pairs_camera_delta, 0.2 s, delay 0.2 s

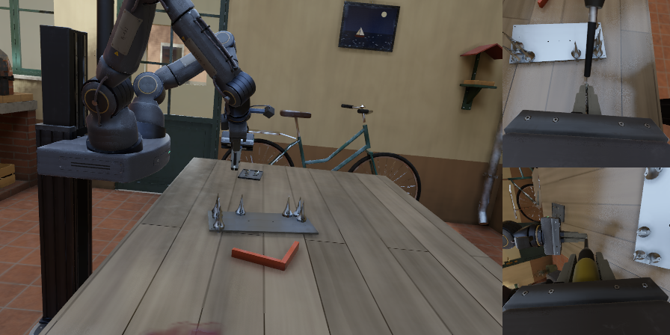R -46 -78 1126, -6 53 85, 8 85 -52, 35. L -56 -4 1262, -9 91 -41, -100 -10 0, 2. Base. Camera 415, 9 -97 -23

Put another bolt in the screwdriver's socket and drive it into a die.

R: position x=-1 y=+8 z=+12 rotation rx=+0.0 ry=+0.0 rz=+0.0 grip=-34 | L: position x=+0 y=-1 z=+0 grip=-1
